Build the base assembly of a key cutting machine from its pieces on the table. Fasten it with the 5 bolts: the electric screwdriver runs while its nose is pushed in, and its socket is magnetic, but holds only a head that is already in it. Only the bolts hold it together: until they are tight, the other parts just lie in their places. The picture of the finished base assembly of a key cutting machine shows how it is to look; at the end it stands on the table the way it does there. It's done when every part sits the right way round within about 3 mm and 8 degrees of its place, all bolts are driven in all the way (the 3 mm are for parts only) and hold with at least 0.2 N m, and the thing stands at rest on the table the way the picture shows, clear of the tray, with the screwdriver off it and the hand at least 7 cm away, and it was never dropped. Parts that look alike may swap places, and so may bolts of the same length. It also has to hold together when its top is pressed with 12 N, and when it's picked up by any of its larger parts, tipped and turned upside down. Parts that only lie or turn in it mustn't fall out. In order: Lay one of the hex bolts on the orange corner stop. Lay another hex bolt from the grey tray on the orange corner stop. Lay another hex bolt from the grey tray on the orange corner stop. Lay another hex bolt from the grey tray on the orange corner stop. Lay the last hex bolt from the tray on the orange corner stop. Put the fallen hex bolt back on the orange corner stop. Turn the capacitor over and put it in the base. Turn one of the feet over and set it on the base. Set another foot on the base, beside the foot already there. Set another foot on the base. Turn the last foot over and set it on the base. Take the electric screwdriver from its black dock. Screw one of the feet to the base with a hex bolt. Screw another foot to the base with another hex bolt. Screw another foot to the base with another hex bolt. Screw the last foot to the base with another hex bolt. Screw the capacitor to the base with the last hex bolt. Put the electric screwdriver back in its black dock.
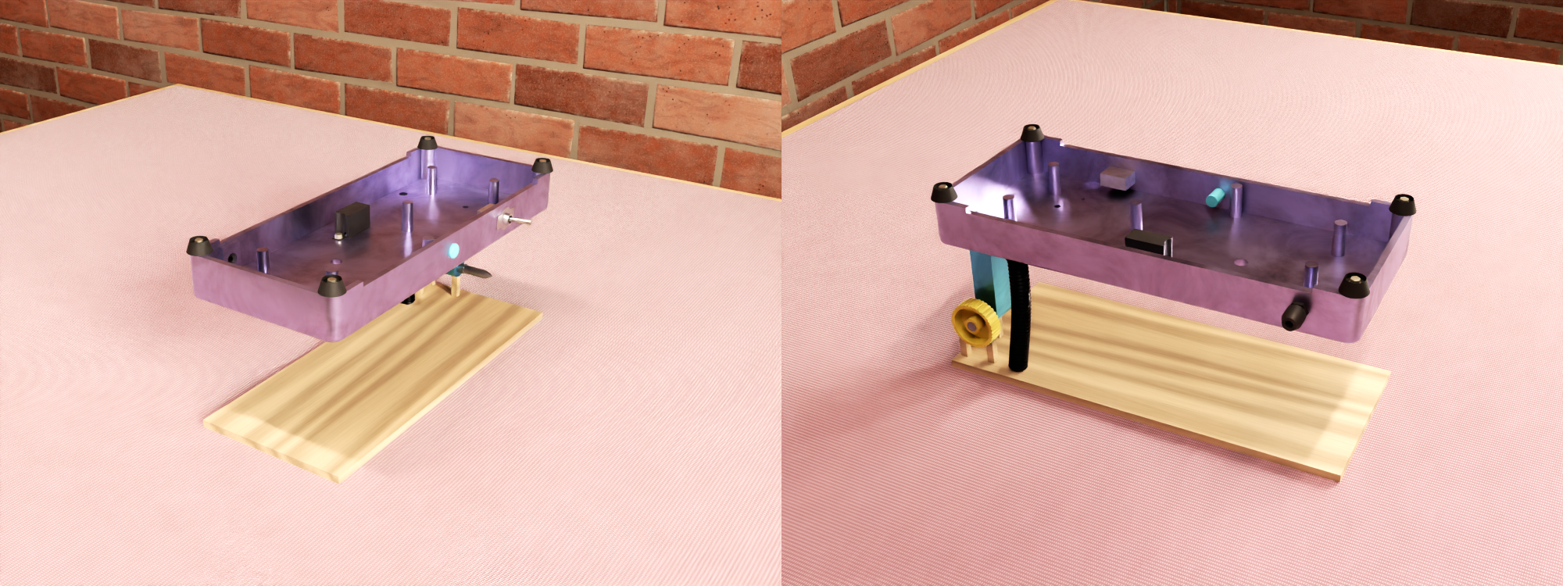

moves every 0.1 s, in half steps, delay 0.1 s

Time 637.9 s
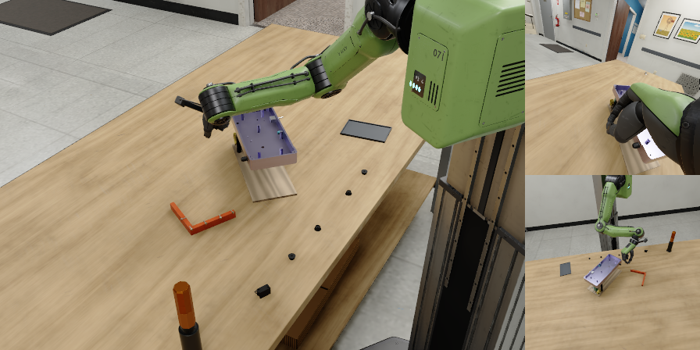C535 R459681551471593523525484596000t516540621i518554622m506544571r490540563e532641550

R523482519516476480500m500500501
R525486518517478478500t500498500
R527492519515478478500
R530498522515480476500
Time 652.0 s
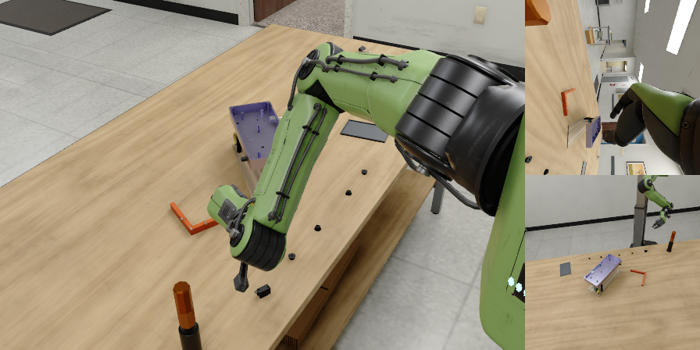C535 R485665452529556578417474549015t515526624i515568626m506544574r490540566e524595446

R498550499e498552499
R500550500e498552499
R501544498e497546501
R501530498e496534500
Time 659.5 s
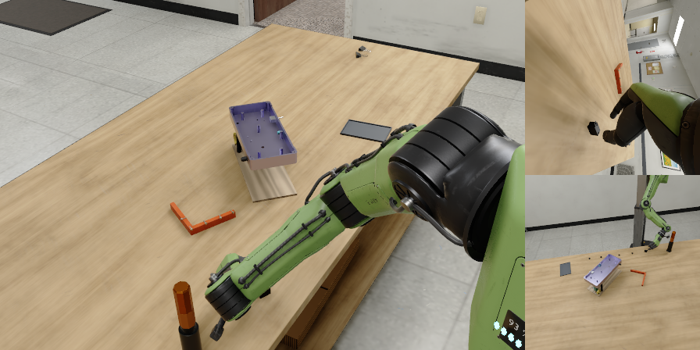C535 R487719456553570547438495578015t515526624i515568626m506544574r490540566e533640430

R518534515497508497500
R520538516497508497500
R513532511497508497500
R507524505498506499500
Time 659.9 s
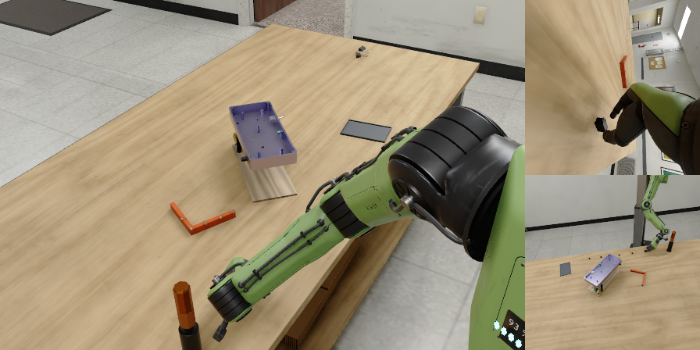C535 R491726459558570542442498582015t515526624i515568626m506544574r490540566e532644426

R500516500497504501500
R500510500
R500504500500502500500
hold
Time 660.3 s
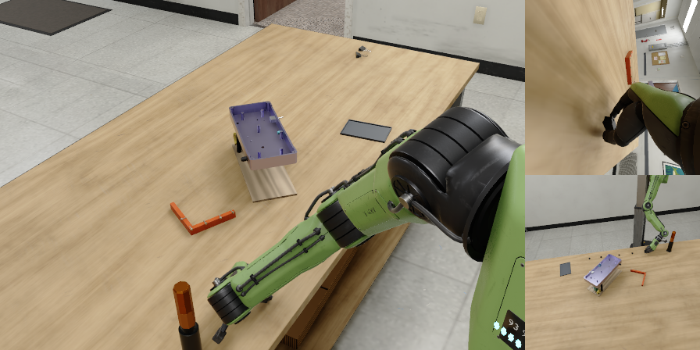C535 R491730459560570539445500584015t515526624i515568626m506544574r490540566e531646423

hold
hold
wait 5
R501500498
R501498498500498500500
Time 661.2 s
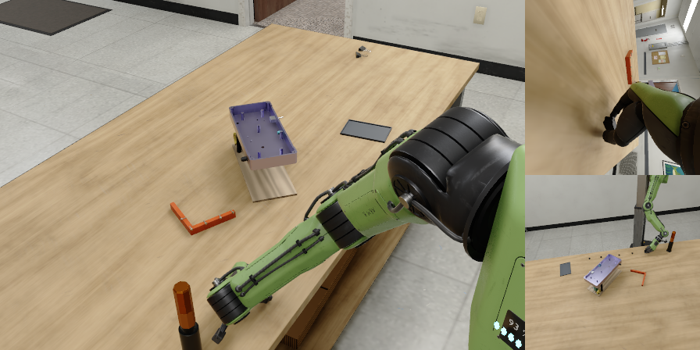C535 R492730459560570539446500584015t515526624i515568626m506544574r490540566e531646423

hold
hold
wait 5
Rt500505500i500494500
hold
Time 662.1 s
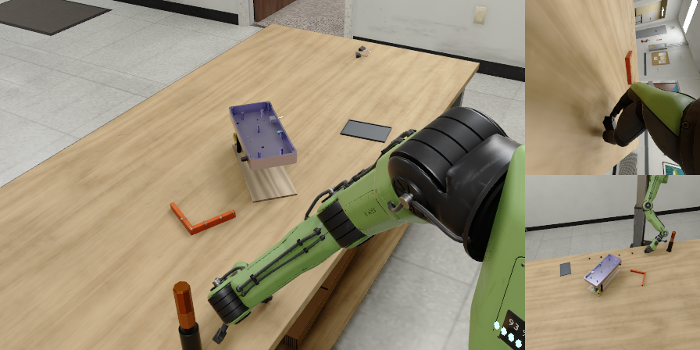C535 R492730459560570539445500583015t515526624i515568626m506544574r490540566e531646423

Ri500494500
Rt500504500i501494500
Ri501494500
Rt500504500i501493499
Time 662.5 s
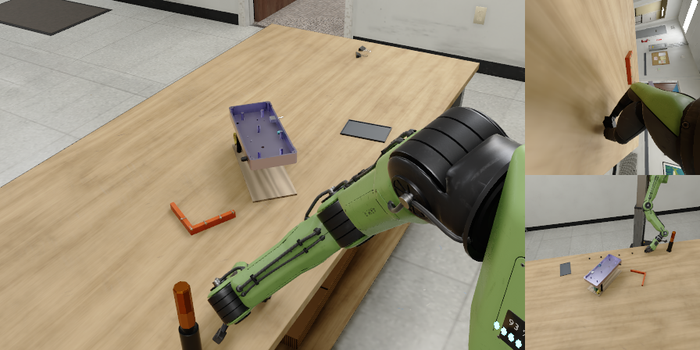C535 R492730459560570539445500583006t515531624i516561626m506543574r490540566e531646423

Rt500499500i500496499
Rt500504499i500495498m500500499r500500499
Rt501509497i501491497m500500497r500500497
Rt501510497i501493497
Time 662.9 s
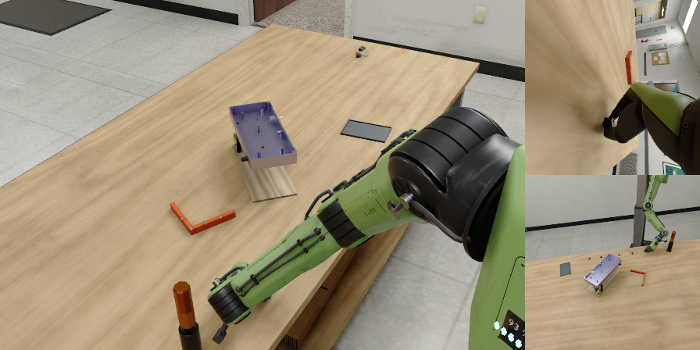C535 R492730459560570539445500583004t515531625i516557625m506543574r490540566e531646423

Ri501493498m500500497r500500497
Ri501492498m500500497r500500497
Rm500500497r500500497
Rm500500497r500500497
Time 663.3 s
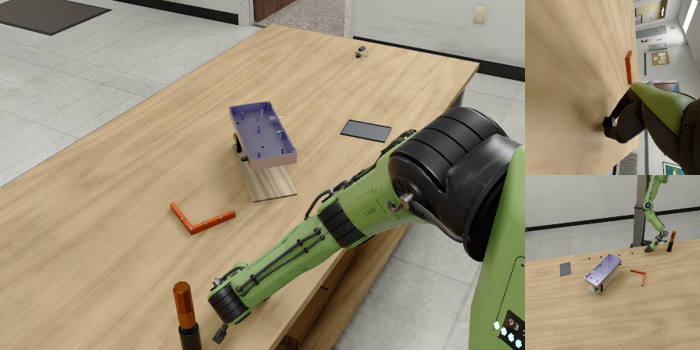C535 R492730459560570539445500583002t515533624i516557626m506544570r490540562e531646423

Rm500500497r500501497
Rm500500497r500501497
Rm500500497
Rm500500497r500501498
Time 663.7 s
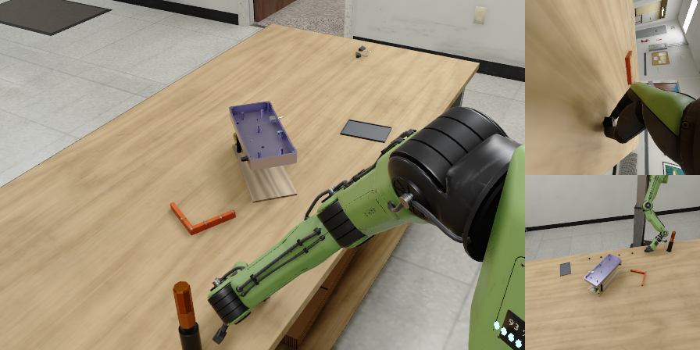C535 R492730459560570539445500583002t515533624i516557626m506544566r490541558e531646423

hold
Rm500501498r499501499
Rr499501500
hold
Rr500501500
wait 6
Ri502491497
hold
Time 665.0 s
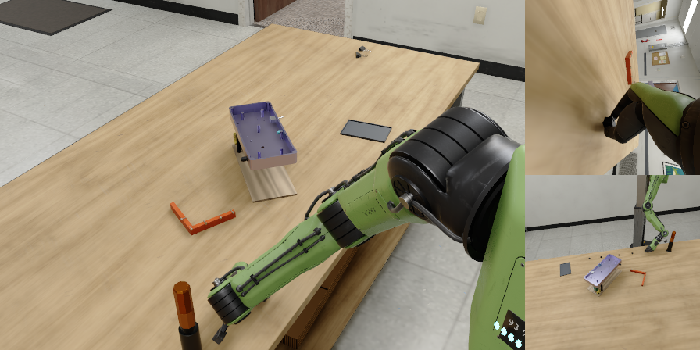C535 R492730459560570539445500583003t515533624i516557626m506545563r489543556e531646423

hold
hold
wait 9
Rt501508498
hold
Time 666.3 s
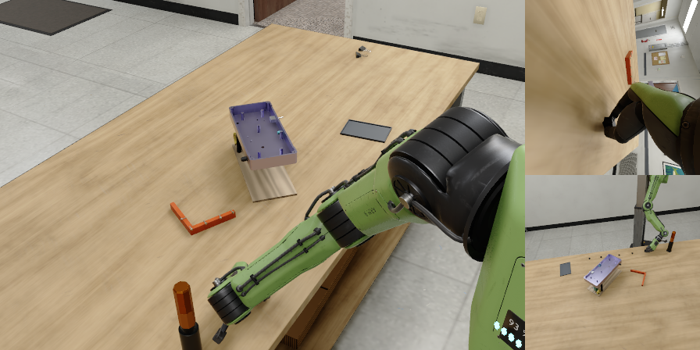C535 R492730459560570539445500583003t515533624i517557626m506545563r489543556e531646423

hold
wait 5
Rt502508498
hold
hold
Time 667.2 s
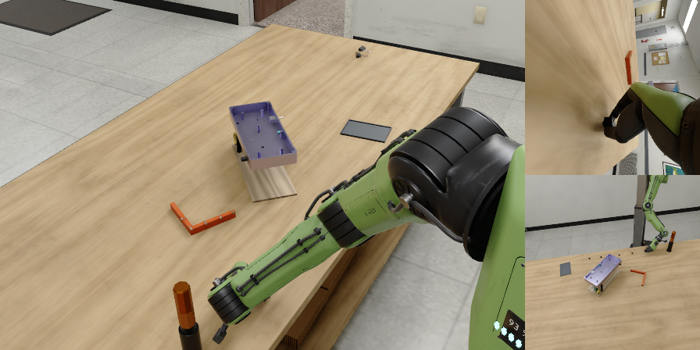C535 R492730459560570539445500583003t515533624i517557626m506545563r489543556e531646423

hold
hold
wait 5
R500498500
R498486506503496503500
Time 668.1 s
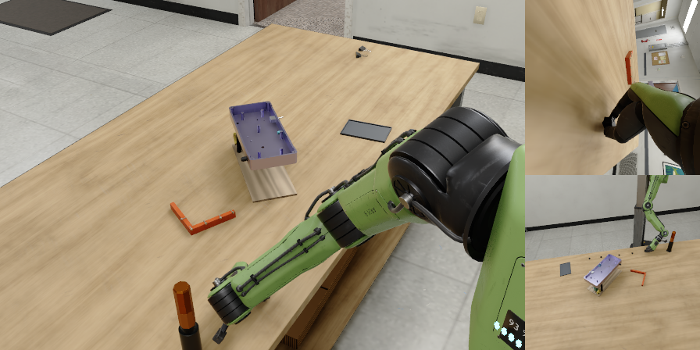C535 R492730459560570539445500583003t516533624i517557626m506545563r489543556e531646423

R493472514506490507500
R483466528506488513500
R475464540505486521500
R465462542504482525500
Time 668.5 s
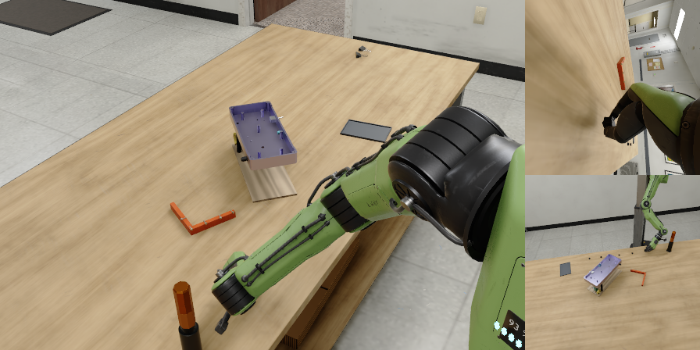C535 R489724464551573546439493579003t516533624i517557626m506545563r489543556e533641428

R463460537501478526500
R462462528497478526500
R463468518491478524500
R463476503486476520500
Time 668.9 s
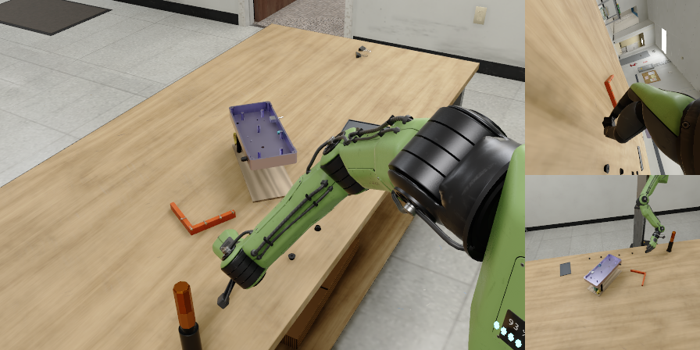C535 R479716472528581551430481569003t516533624i517557626m506545563r489543556e533629438

R463482490482478519500
R467492479479480516500
R470500472474482512500
R473510469472484511500
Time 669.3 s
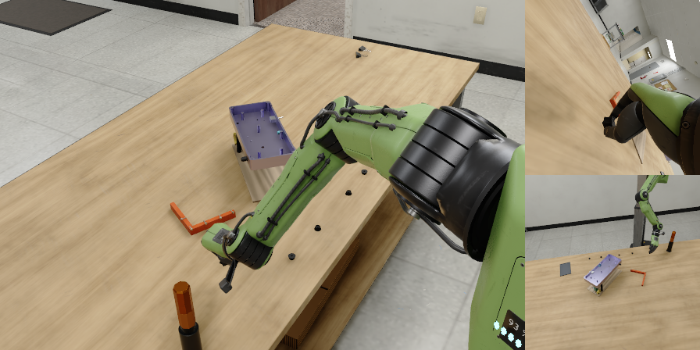C535 R471714469510591541422481560003t516533624i517557626m506545563r489543556e531617444

R475514469471488510500
R476516472471490510500
R476514474471492508500
R479512477476494508500
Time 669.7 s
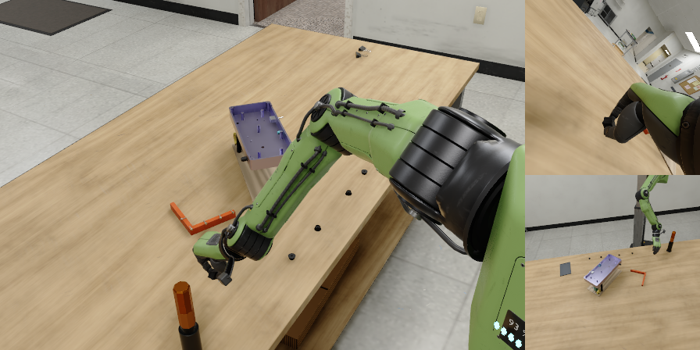C535 R465717461500598521418488556003t516533624i517557626m506545563r489543556e529614445

R480510480480494508500
R485508484483494504500
R490504486488496504500
R495502492
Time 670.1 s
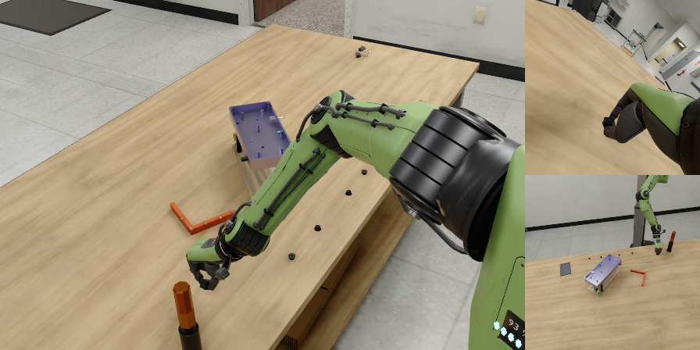C535 R461720457495600506416492554003t516533624i517557626m506545563r489543556e529615445

R497500497497500501500
hold
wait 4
B500500499
R506500507500502500500 B500500490
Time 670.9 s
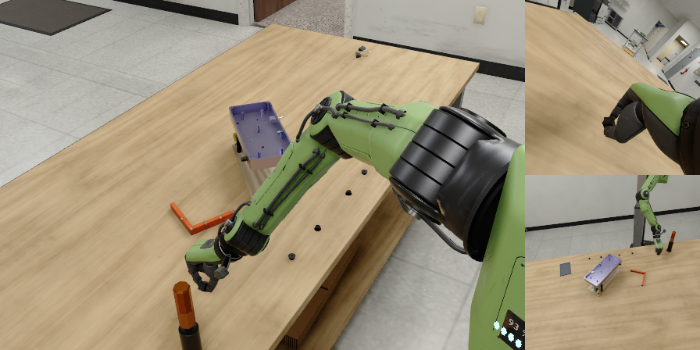C535 R460720456494600504416493554003t516533624i517557626m506545563r489543556e529615445

R519500522501506498500 B500500473
R537502544500510496500 B500500455
R551502553500514496500 B500500443
R550502544499514497500 B500500439
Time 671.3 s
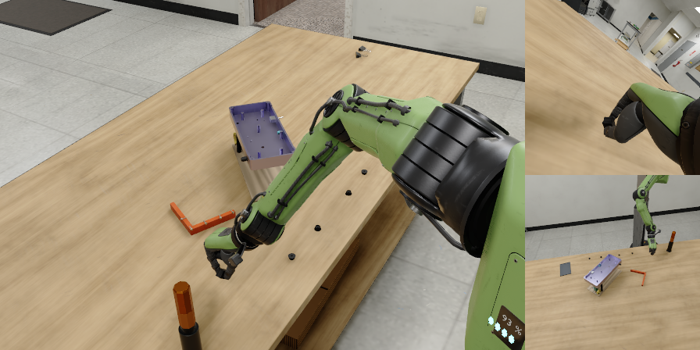C535 R474720469496600505423494563003t516533624i517557626m506545563r489543556e537613449

R533502525499510497500 B500500441
R511500506501502498500 B500500450
R483496487502496501500 B500500465
R455496472501490503500 B500500484
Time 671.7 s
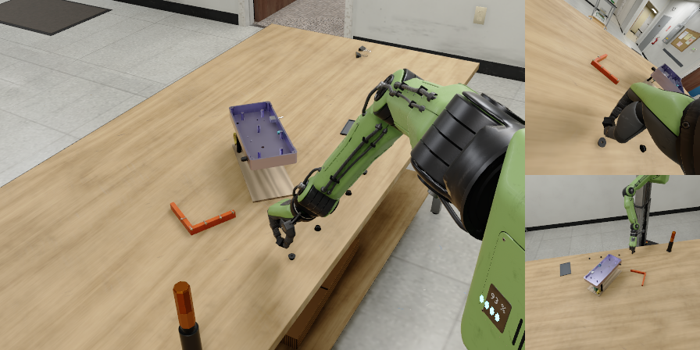C535 R506720491499600504440496580003t516533624i517556626m506545563r489543556e558611456

R439496462503486503500
R442498461503486503500
R461498473501490503500t500508498
R483498487
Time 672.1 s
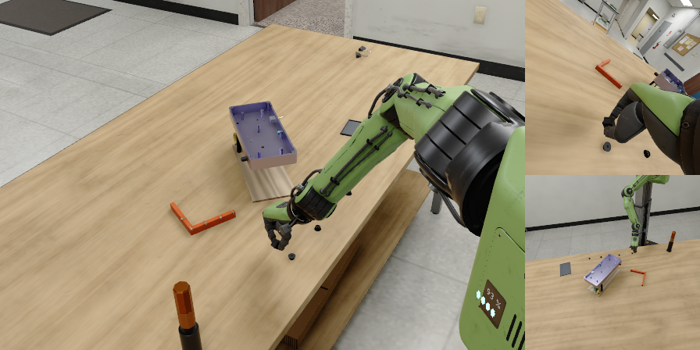C535 R499720487497600506436493576003t516533624i517556626m506545563r489543556e560614456

R495500496
Rt501508498
hold
hold
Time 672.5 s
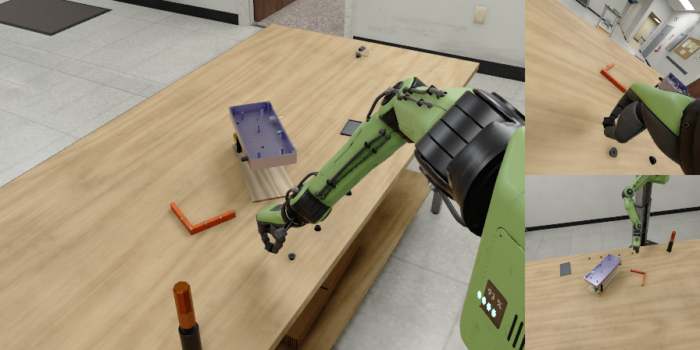C535 R497720485496600506434493575003t515533624i517556626m506545563r489543556e560615455

hold
hold
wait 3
R499500497497498501500
R495504496492496504500
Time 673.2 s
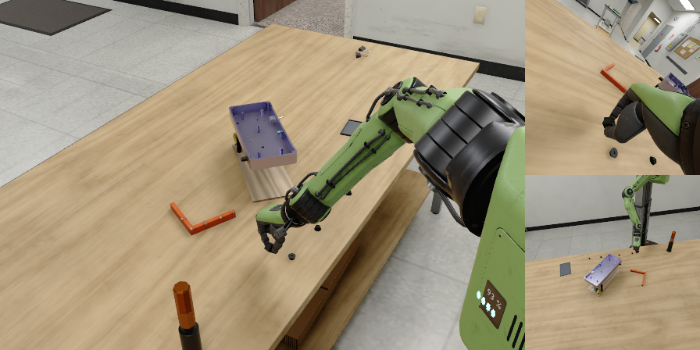C535 R497720485495600506434493575003t515533624i517556626m506545563r489543556e560615455

R492506493489494507500
R488508485485490507500t502509498
R486508480479488509500
R485508477476486512500
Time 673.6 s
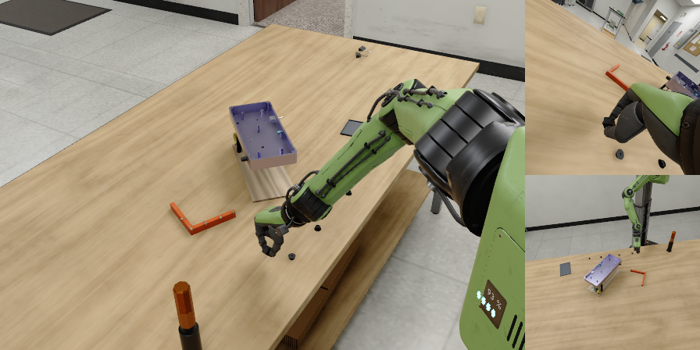C535 R495721483491600497431496572003t516533624i517557626m506545563r489543556e560616455

R486504475475484514500t501508498
R487502472475484514500
R490498471475484514500
R492494469475484516500
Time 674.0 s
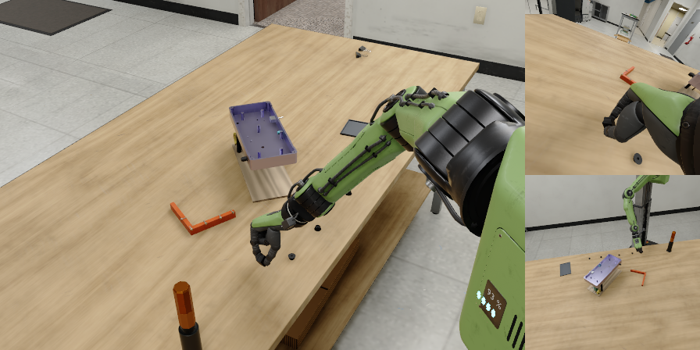C535 R492722476483596478423501564003t516533624i517557626m506545563r489543556e561619454

R494492470475484516500
R499488470475484516500
R500484470477484517500
R502482473477486515500
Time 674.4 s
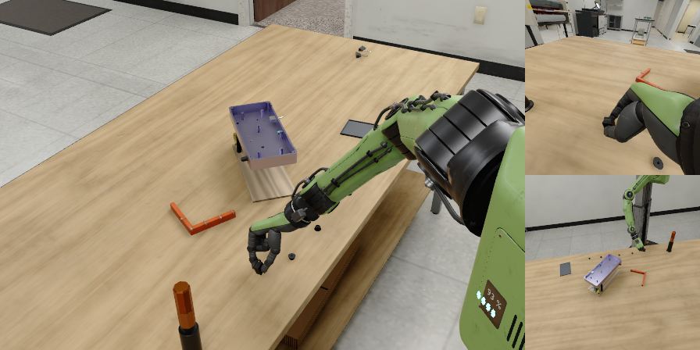C535 R490720469476587457415503553003t516533624i517557626m506545563r489543556e561622452

R505482476480488514500
R504482478482488513500
R506482479485488512500
R506486483488492508500
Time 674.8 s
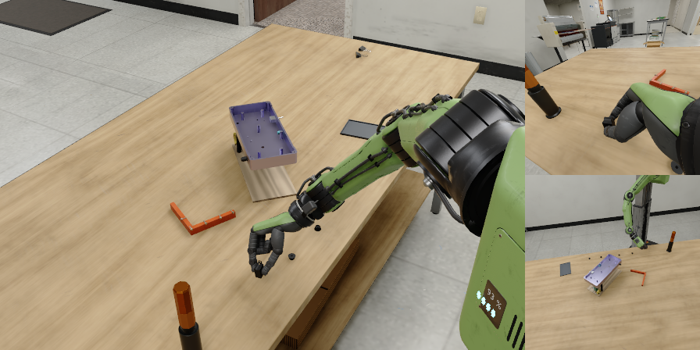C535 R491715463472577442410501544003t516533624i517557626m506545563r489543556e561625451

R506490489491494507500
hold
R501498498
hold
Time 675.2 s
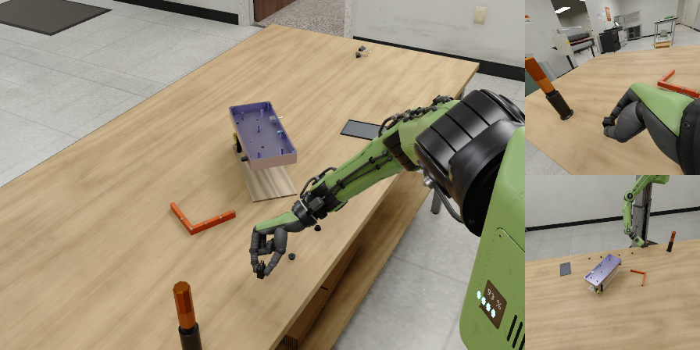C535 R492713460471571436408499540003t516533624i517557626m506545563r489543556e561626450

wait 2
Ri501492497
hold
R500502500
R500514500e500514500
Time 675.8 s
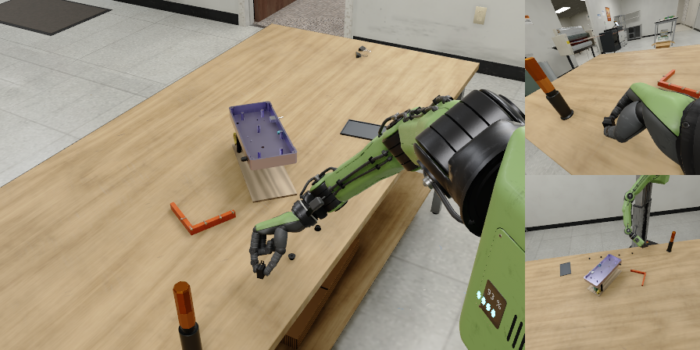C535 R492713460471571436408499540003t516533624i517557626m506545563r489543556e561626450

R500530500e499532502
R500544500e499544502
R497548501e499548502
R498542499e499542502
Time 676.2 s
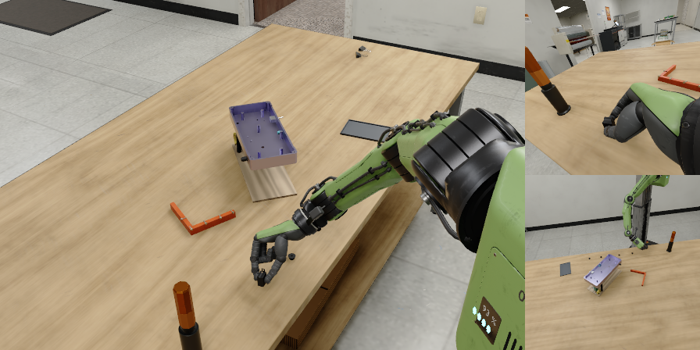C535 R492720460471571436408499540003t516533624i517557626m506545563r489543556e561632450

R500528500
Rt501509497
hold
hold
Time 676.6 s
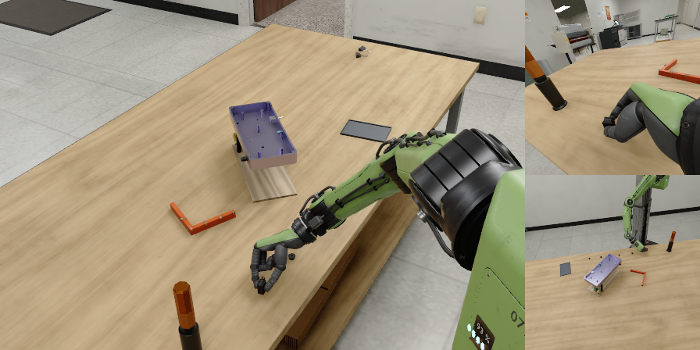C535 R492726460471571436408499540003t516533624i517557626m506545563r489543556e561639450

Rt501508498
hold
hold
hold
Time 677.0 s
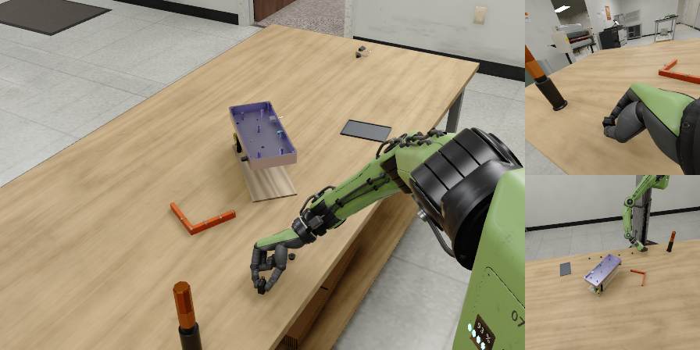C535 R492725460471571436408499540003t516533624i517557626m506545563r489543556e561639450

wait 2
R500504500500502500500
R500508500500504500500
R501510498500504500500
R501512498500504500500
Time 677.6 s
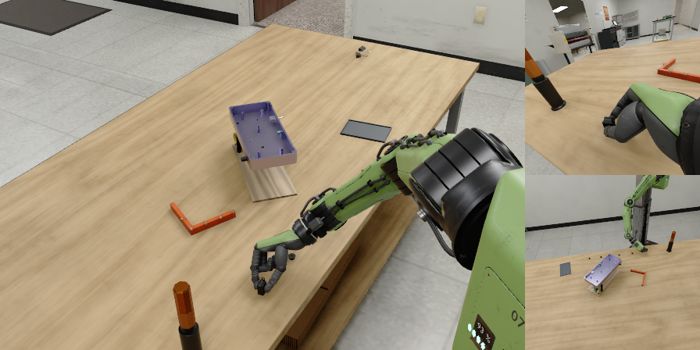C535 R492726460470571437409499541003t516533624i517557626m506545563r489543556e562639449

R501510498
R501506498500502500500
R500504500
R500504500502502501500
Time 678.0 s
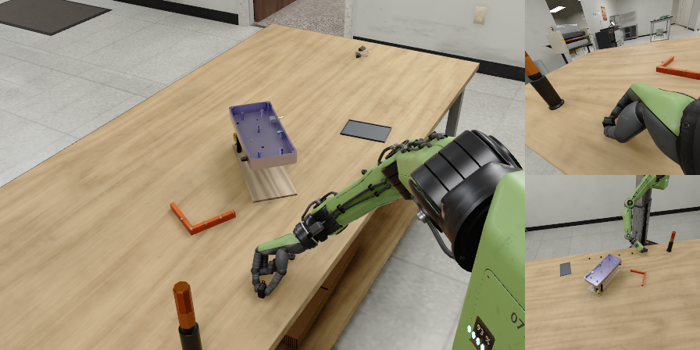C535 R492728460469571437410499543003t516533624i517557626m506545563r489543556e562641449

hold
R501502498500502500500
R500502500
R500502500500502500500
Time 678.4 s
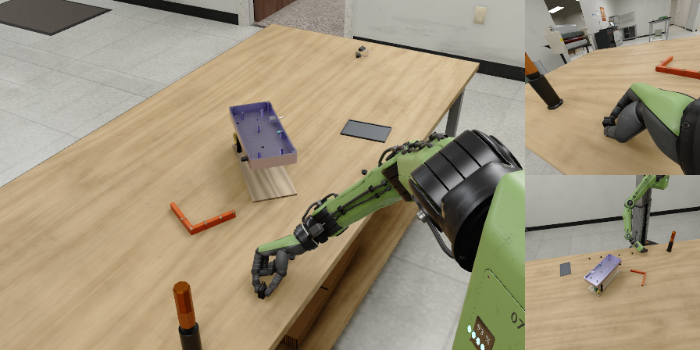C535 R492729460468571438410499544003t516533624i517557626m506545563r489543556e562642448

Rt500508498
R500502500i500493498
hold
hold
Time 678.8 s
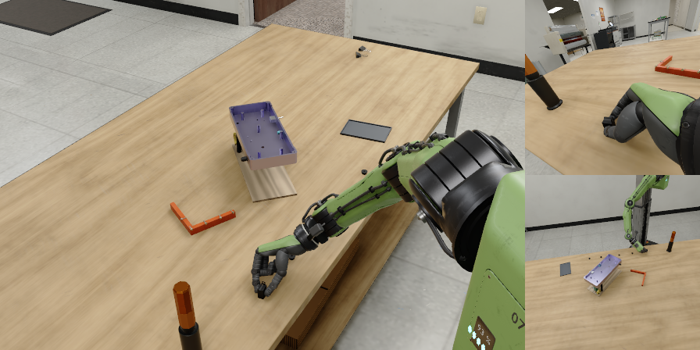C535 R492729460468571438410499544003t516533624i516556626m506545563r489543556e562642448

R500500500
hold
hold
hold
hold
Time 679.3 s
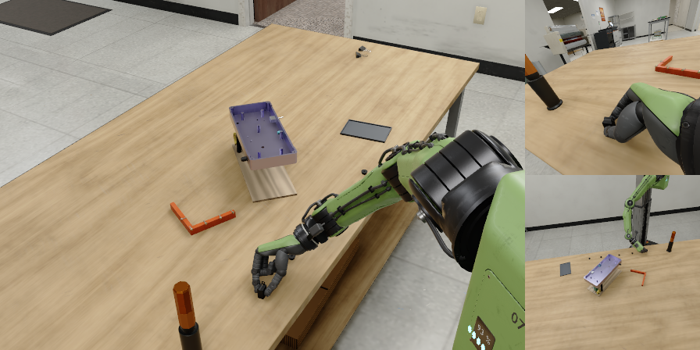C535 R491729460468571438410499544003t516533624i516556626m506545563r489543556e562642448

Rt500509497
hold
hold
Rt500508498
Rt500505499i501495499
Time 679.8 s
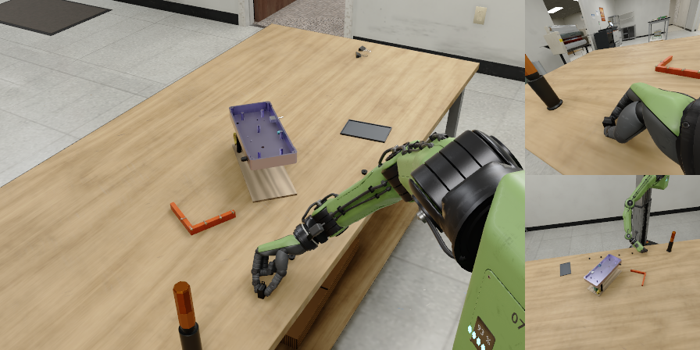C535 R491729460468571438410499544003t516533624i516557626m506545563r489543556e562642448

Rt500501500i500499500
Rt500499500i500501500
Rt500498500i499503500
Rt500497500i499504500
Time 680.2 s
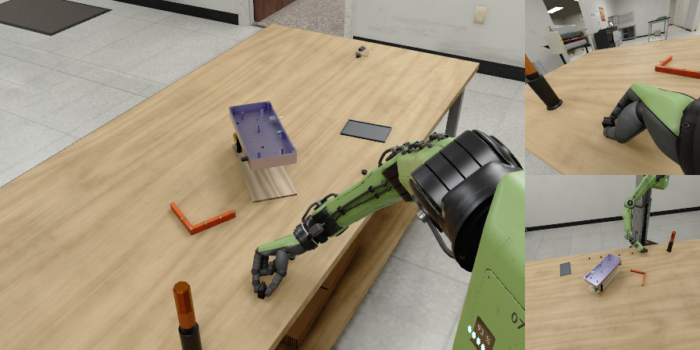C535 R491729460468571438410499544005t516531624i516558626m506545563r489543556e562642448

Rt500495500i499507500m500500501r500499501
R501500498t500494500i500509500m500499505r500498505
Rt500497500m500499504r501497506
Rm500499507r501498506
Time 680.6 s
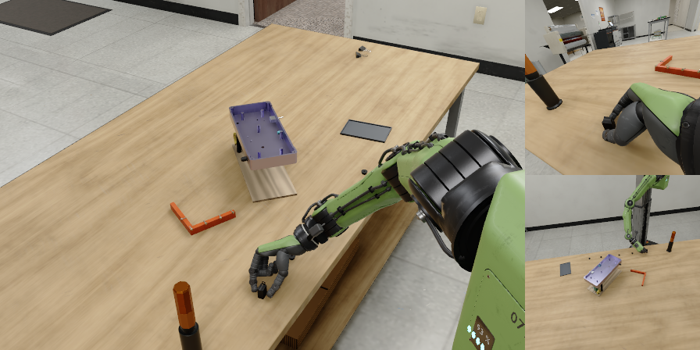C535 R492729460468571438410499544015t516525624i515566626m506544566r490541559e562642448

Rt499500500m500501504r500499505
Ri499500499m500501504
Rm500500502r500500502
Rm500500502
Rm500500502
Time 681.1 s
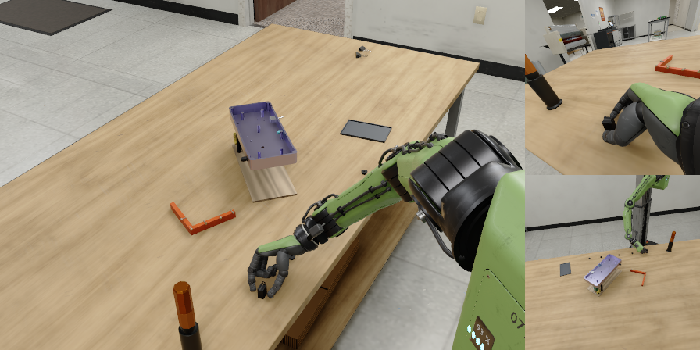C535 R492729460468571438410499544016t515525624i515568625m506544572r490540566e562642448

hold
hold
Rm500499501
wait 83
R500498500
R500490500500496500500
R499478502500490500500
R499468502498486499500
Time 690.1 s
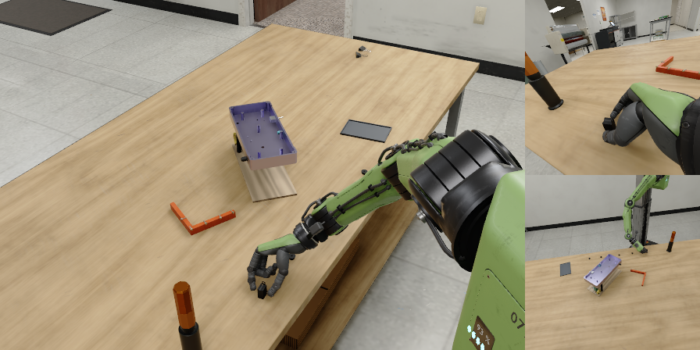C535 R492728460469571437409499542016t515525624i515568625m507543574r490540566e562641448

R500462500498484499500
R498462499498484499500
R498464499498484499500
R501476498498490499500
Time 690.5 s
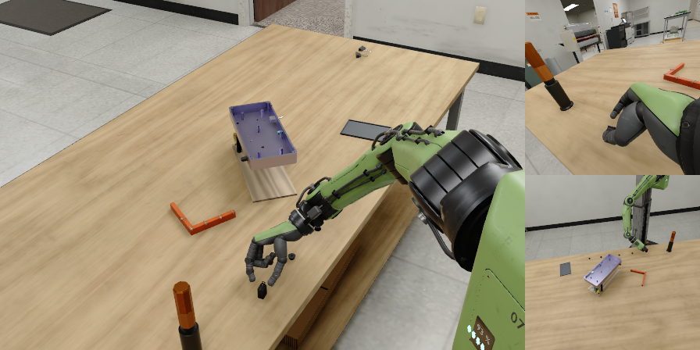C535 R492720460478571433405500531016t515525624i515568625m507543574r490540566e560635452

R501492498
hold
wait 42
R500498500
R497488501500494500500
